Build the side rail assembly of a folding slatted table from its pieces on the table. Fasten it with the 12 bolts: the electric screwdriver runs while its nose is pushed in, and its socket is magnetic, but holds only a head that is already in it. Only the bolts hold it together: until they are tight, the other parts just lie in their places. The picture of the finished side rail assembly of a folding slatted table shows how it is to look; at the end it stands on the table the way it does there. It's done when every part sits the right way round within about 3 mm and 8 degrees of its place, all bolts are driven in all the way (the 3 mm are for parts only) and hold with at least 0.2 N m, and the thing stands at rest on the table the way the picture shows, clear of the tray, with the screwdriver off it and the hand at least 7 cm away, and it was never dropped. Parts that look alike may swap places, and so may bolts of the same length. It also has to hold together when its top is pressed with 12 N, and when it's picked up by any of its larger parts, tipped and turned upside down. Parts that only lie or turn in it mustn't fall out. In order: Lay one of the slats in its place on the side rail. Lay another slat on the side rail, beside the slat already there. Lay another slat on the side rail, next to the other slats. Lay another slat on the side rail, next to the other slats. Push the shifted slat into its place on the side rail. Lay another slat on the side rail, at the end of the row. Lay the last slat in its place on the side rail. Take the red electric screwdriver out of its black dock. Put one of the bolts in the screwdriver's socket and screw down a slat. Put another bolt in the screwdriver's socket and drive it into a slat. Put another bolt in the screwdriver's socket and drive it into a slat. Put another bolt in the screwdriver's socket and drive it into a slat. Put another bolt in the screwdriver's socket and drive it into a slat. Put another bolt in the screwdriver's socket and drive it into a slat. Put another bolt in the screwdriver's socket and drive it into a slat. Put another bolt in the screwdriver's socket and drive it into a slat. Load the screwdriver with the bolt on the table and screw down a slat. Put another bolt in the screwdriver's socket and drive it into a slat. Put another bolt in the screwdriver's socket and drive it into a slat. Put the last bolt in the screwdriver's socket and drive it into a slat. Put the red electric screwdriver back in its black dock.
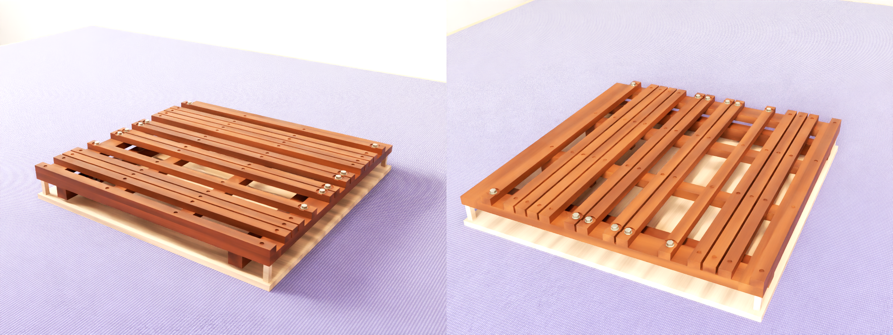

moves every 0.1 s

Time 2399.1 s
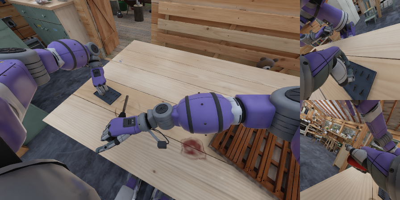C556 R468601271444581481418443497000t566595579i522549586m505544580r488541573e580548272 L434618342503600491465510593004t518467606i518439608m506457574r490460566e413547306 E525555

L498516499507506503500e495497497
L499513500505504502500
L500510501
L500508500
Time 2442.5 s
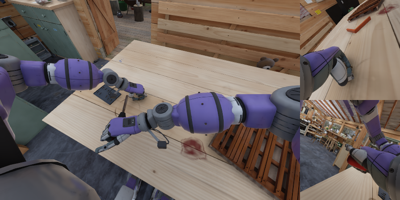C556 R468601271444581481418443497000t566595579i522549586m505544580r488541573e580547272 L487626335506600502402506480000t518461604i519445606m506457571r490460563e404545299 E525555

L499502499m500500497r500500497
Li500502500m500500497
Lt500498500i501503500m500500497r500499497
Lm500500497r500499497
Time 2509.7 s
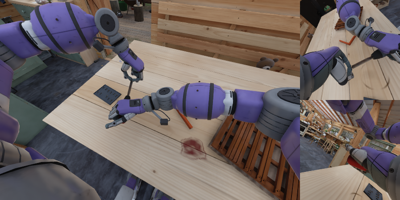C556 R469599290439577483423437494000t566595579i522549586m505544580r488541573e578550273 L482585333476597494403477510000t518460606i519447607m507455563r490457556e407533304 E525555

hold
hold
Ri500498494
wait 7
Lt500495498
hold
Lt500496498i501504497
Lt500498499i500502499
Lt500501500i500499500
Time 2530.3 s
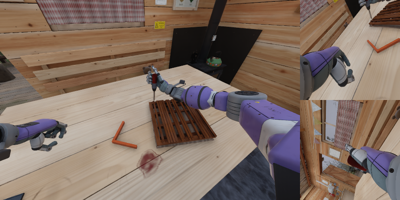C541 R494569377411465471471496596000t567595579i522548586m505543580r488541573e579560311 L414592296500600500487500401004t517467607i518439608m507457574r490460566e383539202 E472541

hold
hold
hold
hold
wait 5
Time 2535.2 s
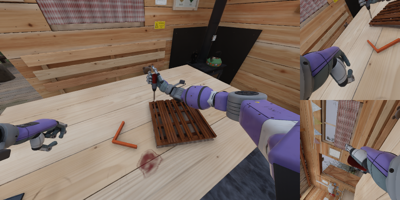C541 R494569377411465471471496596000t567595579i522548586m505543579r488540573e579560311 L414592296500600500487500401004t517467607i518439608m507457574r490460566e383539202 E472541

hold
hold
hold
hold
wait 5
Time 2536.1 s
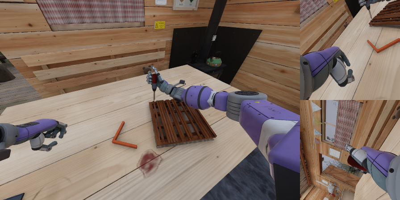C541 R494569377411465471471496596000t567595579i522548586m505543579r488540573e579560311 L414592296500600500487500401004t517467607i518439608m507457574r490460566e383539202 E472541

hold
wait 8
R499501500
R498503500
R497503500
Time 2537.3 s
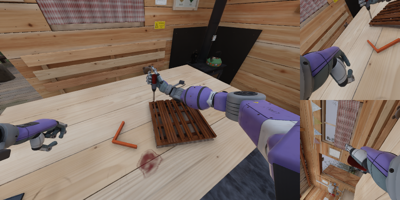C541 R493569377411465471471496596000t567595579i522548586m505543579r488540573e579560311 L414592296500600500487500401004t517467607i518439608m507457574r490460566e383539202 E472541

hold
hold
hold
hold
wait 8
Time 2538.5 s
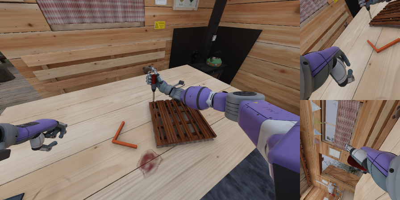C541 R493570377411465471471496596000t567595579i522548586m505543579r488540573e579560311 L414592296500600500487500401004t517467607i518439608m507457574r490460566e383539202 E472541

hold
hold
hold
hold
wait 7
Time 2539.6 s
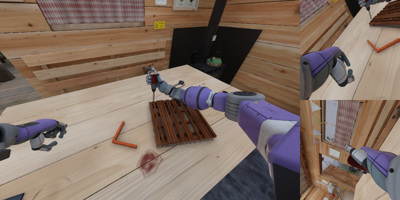C541 R493570377411465471471496596000t567595579i522548586m505543579r488540573e579560311 L414592296500600500487500401004t517467607i518439608m507457574r490460566e383539202 E472541

hold
hold
hold
hold
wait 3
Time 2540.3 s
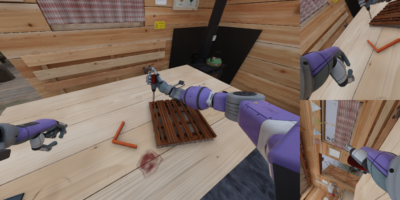C541 R493570377411465471471496596000t567595579i522548586m505543579r488540573e578560311 L414592296500600500487500401004t517467607i518439608m507457574r490460566e383539202 E472541

hold
hold
hold
hold
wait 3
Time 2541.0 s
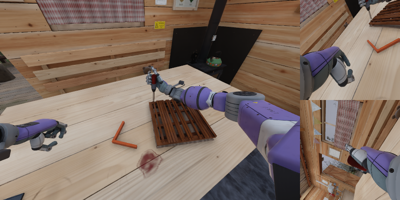C541 R493570377411465471471496596000t567595579i522548586m505543579r488540573e578560311 L414592296500600500487500401004t517467607i518439608m507457574r490460566e383539202 E472541

hold
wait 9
R500500500
hold
R500502499
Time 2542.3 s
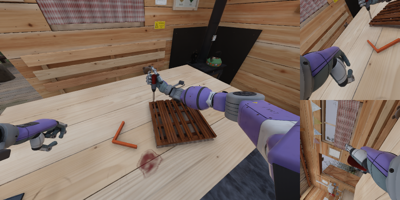C541 R493570377411465471471496596000t567595579i522548586m505543579r488540573e578560311 L414592296500600500487500401004t517467607i518439608m507457574r490460566e383539202 E472541

R499503499
R499503500
R499503500
R499504500
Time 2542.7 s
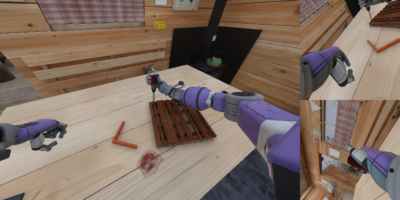C541 R493571377411465471471495596000t567595579i522548586m505543579r488540573e578561311 L414592296500600500487500401004t517467607i518439608m507457574r490460566e383539203 E472541

R500505500
hold
R500504500
hold
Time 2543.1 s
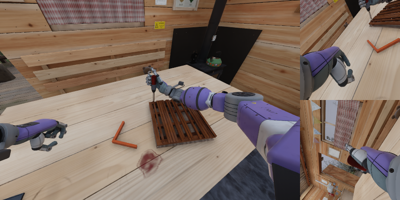C541 R493571377411466471471495596000t567595579i522548586m505543579r488540573e578561311 L414592296500600500487500401004t517467607i518439608m507457574r490460566e383539203 E472541

hold
hold
hold
hold
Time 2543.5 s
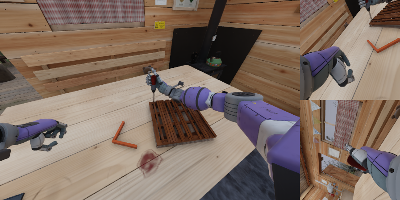C541 R493571377411466471471496596000t567595579i522548586m505543579r488540573e578561311 L414592296500600500487500401004t517467607i518439608m507457574r490460566e383539203 E472541

hold
hold
R500501500
R500499500
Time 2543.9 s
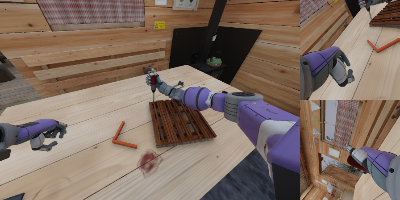C541 R492571377411466471471496596000t567595579i522548586m505543579r488540573e578561311 L414592296500600500487500401004t517467607i518439608m507457574r490460566e383539203 E472541

R500497500
R501497501
hold
R500497500
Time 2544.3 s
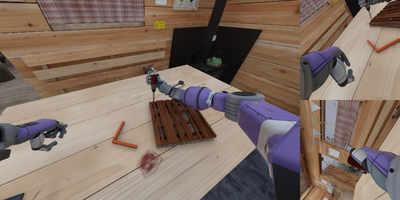C541 R493570377411465472471496596000t567595579i522548586m505543579r488540572e578560311 L414592296500600500487500401004t517467607i518439608m507457574r490460566e383539202 E472541

hold
hold
hold
hold
hold
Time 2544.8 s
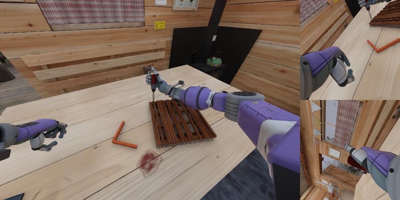C541 R493570377411465471471496596000t567595579i522548586m505543579r488540572e578560311 L414592296500600500487500401004t517467607i518439608m507457574r490460566e383539202 E472541

hold
hold
hold
hold
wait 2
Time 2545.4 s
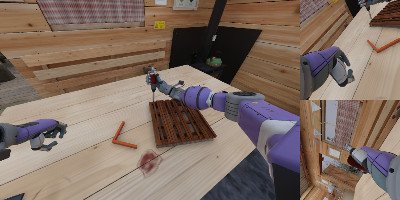C541 R493570377411465471471496596000t567595579i522548586m505543579r488540572e578561311 L414592296500600500487500401004t517467607i518439608m507457574r490460566e383539202 E472541

hold
hold
hold
hold
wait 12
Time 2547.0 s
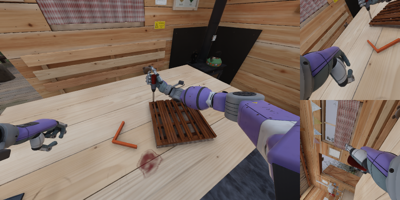C541 R493570377411465471471496596000t567595579i522548586m505543579r488540572e578561311 L414592296500600500487500401004t517467607i518439608m507457574r490460566e383539202 E472541

hold
hold
hold
hold
hold
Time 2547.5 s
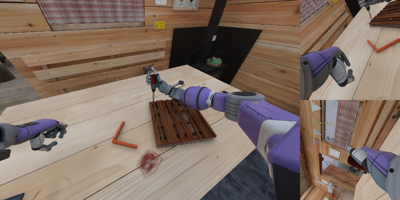C541 R493570377411465471471496596000t567595579i522548586m505543579r488540572e578561311 L414592296500600500487500401004t517467607i518439608m507457574r490460566e383539202 E472541

hold
hold
hold
hold
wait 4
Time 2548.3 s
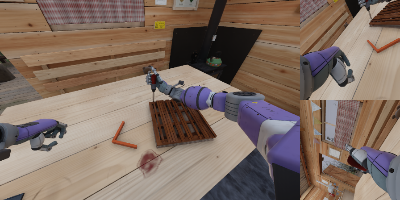C541 R493570377411465471471496596000t567595579i522548586m505543579r488540572e578561311 L414592296500600500487500401004t517467607i518439608m507457574r490460566e383539202 E472541

hold
hold
hold
hold
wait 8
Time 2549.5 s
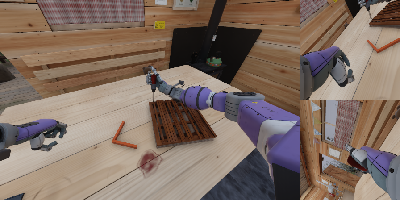C541 R493570377411465471471496596000t567595579i522548586m505543579r488540572e578561311 L414592296500600500487500401004t517467607i518439608m507457574r490460566e383539202 E472541

hold
hold
hold
hold
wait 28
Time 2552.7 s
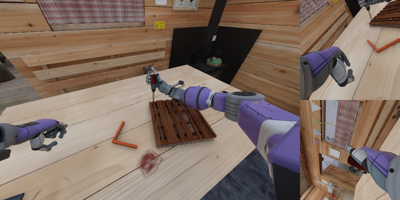C541 R493570377411465471471496596000t567595579i522548586m505543579r488540572e578561311 L414592296500600500487500401004t517467607i518439608m507457574r490460566e383539202 E472541

hold
hold
hold
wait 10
R500500500
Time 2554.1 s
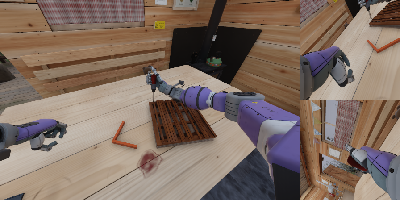C541 R493570377411465471471496596000t567595579i522548586m505543579r488540572e578561311 L414592296500600500487500401004t517467607i518439608m507457574r490460566e383539202 E472541

R501500501
hold
hold
hold
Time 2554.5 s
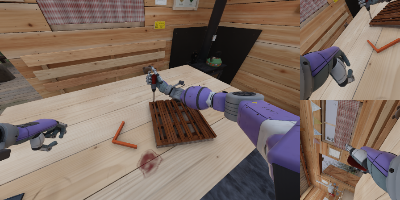C541 R493570377411465471471496596000t567595579i522548586m505543579r488540572e578561311 L414592296500600500487500401004t517467607i518439608m507457574r490460566e383539202 E472541

hold
hold
hold
hold
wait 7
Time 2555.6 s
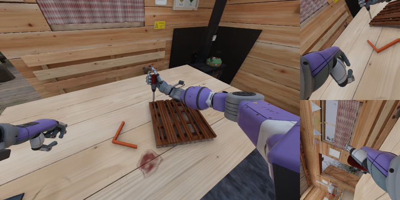C541 R493570377411465471471496596000t567595579i522548586m505543579r488540572e578561311 L414592296500600500487500401004t517467607i518439608m507457574r490460566e383539202 E472541

hold
hold
hold
hold
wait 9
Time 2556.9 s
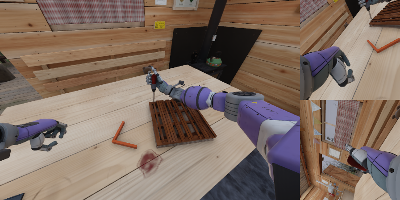C541 R493570377411465471471496596000t567595579i522548586m505543579r488540572e578561311 L414592296500600500487500401004t517467607i518439608m507457574r490460566e383539202 E472541

hold
hold
hold
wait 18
R501500500
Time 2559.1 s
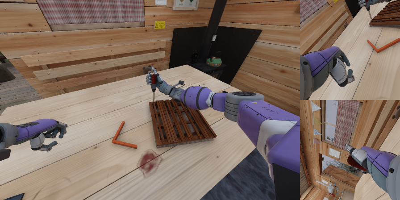C541 R493570377411465471471496596000t567595579i522548586m505543579r488540572e578561311 L414592296500600500487500401004t517467607i518439608m507457574r490460566e383539202 E472541

hold
hold
R500500500
R500501500
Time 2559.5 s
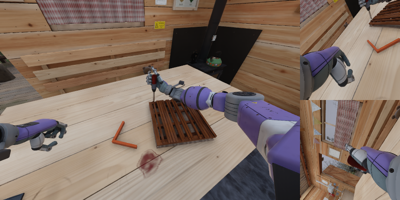C541 R493570377411465471471496596000t567595579i522548586m505543579r488540572e578561311 L414592296500600500487500401004t517467607i518439608m507457574r490460566e383539202 E472541

R499503500
R499503500
R500503500
R500502500
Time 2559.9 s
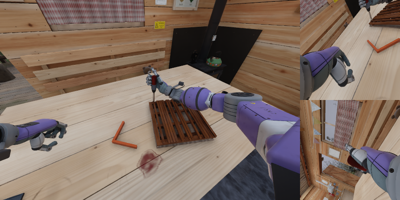C541 R493572377411465471471496596000t567595579i522548586m505543579r488540572e577561311 L414592296500600500487500401004t517467607i518439608m507457574r490460566e383539202 E472541

hold
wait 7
R500500500
R500503500
R500505499
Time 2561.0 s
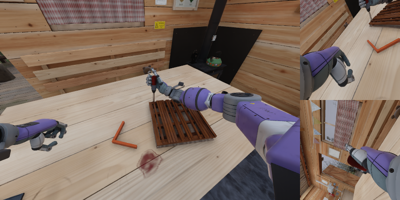C541 R493572377411465471471495596000t567595579i522548586m505543579r488540572e577562311 L414592296500600500487500401004t517467607i518439608m507457574r490460566e383539202 E472541

R500506499
R500506500
R500506500
hold
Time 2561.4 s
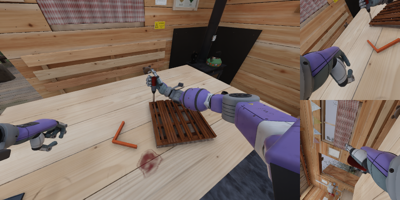C541 R493573377411465471471495596000t567595579i522548586m505543579r488540572e576562312 L414592296500600500487500401004t517467607i518439608m507457574r490460566e383539203 E472541

hold
R501505501
hold
R500506500
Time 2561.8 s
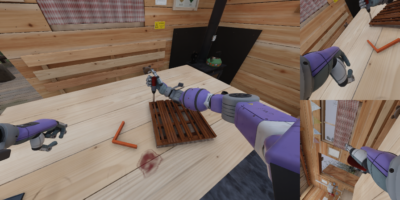C541 R493574378411465471471495596000t567594579i522548586m505543579r488540573e576562312 L414592296500600500487500401004t517467607i518439608m507457574r490460566e383539203 E472541

hold
hold
hold
hold
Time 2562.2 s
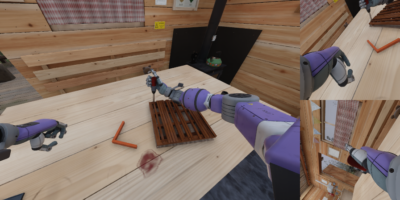C541 R493574377411466471471495596000t567594579i522548586m505543579r488540573e576562312 L414592296500600500487500401004t517467607i518439608m507457574r490460566e383539203 E472541

hold
R501506500
hold
hold
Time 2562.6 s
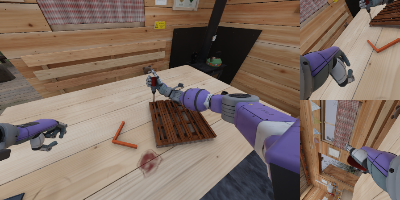C541 R493574377411465471471495596000t567594579i522548586m505543579r488540573e576563312 L414592296500600500487500401004t517467607i518439608m507457574r490460566e383539203 E472541

hold
hold
hold
R500506500
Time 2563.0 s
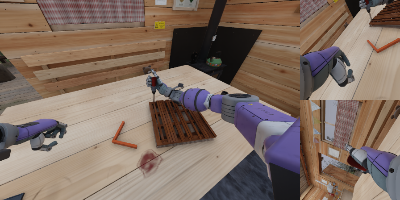C541 R493574377411465471471495596000t567594579i522548586m505543579r488540573e576563311 L414592296500600500487500401004t517467607i518439608m507457574r490460566e383539203 E472541

hold
hold
hold
hold
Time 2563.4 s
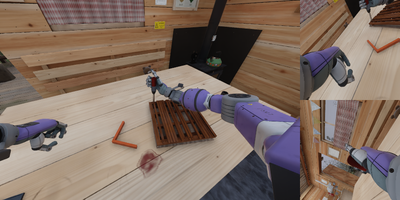C541 R493574377411466471471495596000t567594579i522548586m505543579r488540573e576563312 L414592296500600500487500401004t517467607i518439608m507457574r490460566e383539203 E472541

hold
R501506500
hold
hold
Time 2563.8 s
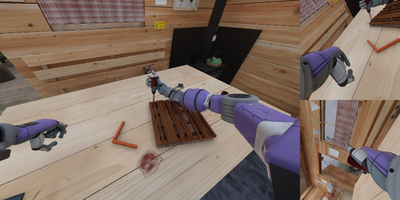C541 R493574377411465471471495596000t567594579i522548586m505543579r488540573e576563312 L414592296500600500487500401004t517467607i518439608m507457574r490460566e383539203 E472541

hold
hold
hold
R500506500
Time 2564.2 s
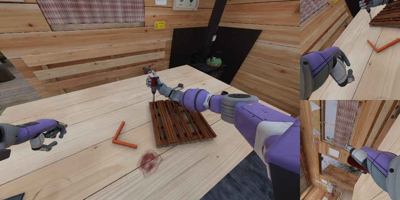C541 R493575377411465471471495596000t567594579i522548586m505543579r488540573e576563311 L414592296500600500487500401004t517467607i518439608m507457574r490460566e383539203 E472541

hold
hold
hold
R501506500
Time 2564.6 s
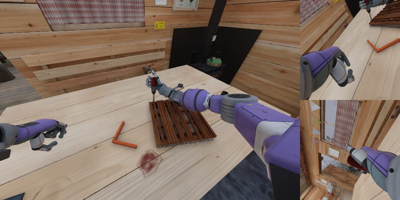C541 R493575377411466471471495596000t567594579i522548586m505543579r488540572e576563312 L414592296500600500487500401004t517467607i518439608m507457574r490460566e383539203 E472541

hold
hold
hold
hold
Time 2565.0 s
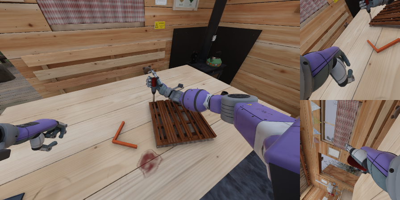C541 R493575377411466471471495596000t567594579i522548585m505543579r488540573e576563312 L414592296500600500487500401004t517467607i518439608m507457574r490460566e383539203 E472541

hold
hold
R500506500
hold
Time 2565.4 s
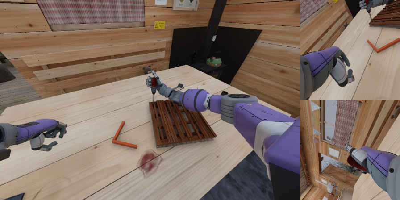C541 R493575377411465471471495596000t567594579i522547585m505542579r488540572e576563312 L414592296500600500487500401004t517467607i518439608m507457574r490460566e383539203 E472541

Ri500498494
R501506501i500498493m501501492r500501494
hold
R501506500
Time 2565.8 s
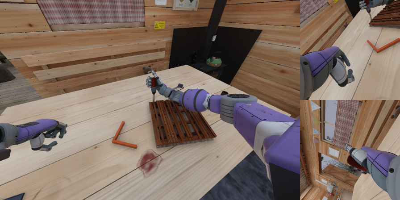C541 R493575378411466471471495596000t567594579i521547585m505542579r488539572e575563312 L414592296500600500487500401004t517467607i518439608m507457574r490460566e383539203 E472541

hold
hold
hold
hold
